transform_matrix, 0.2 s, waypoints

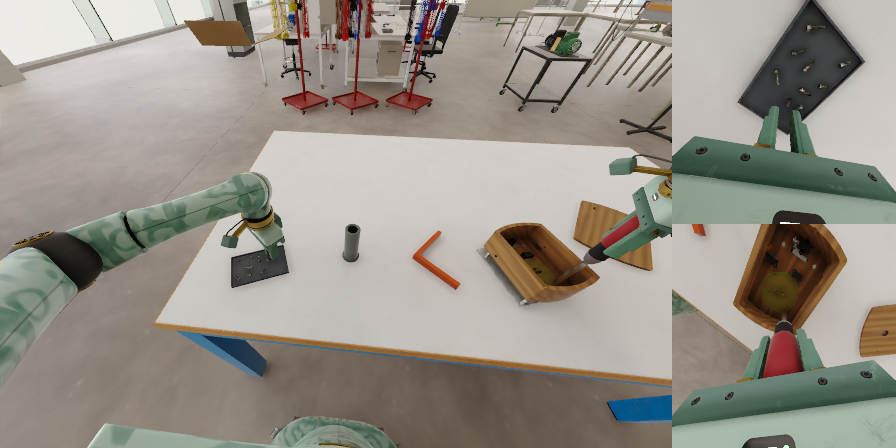R 489 -503 951, 0 0 -100, 87 -50 0, 35. L 512 218 795, 0 0 -100, 65 76 0, 17. Base. Head 6 48. Camera 175 8 1298, 67 6 -74, 10 -100 0
right matrix: 0.500 0.866 0.003 0.489 0.866 -0.500 -0.003 -0.503 -0.001 0.004 -1.000 0.951; gripper: 0.035
left matrix: -0.757 0.653 -0.004 0.512 0.653 0.757 0.003 0.218 0.005 0.000 -1.000 0.795; gripper: 0.017
base: 0.000 0.000 0.000
head: 0.096 0.833

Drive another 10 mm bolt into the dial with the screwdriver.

right matrix: 0.500 0.866 -0.002 0.490 0.866 -0.500 0.000 -0.503 -0.001 -0.002 -1.000 0.946; gripper: 0.025
left matrix: -0.915 0.403 -0.005 0.511 0.403 0.915 0.002 0.219 0.005 0.000 -1.000 0.793
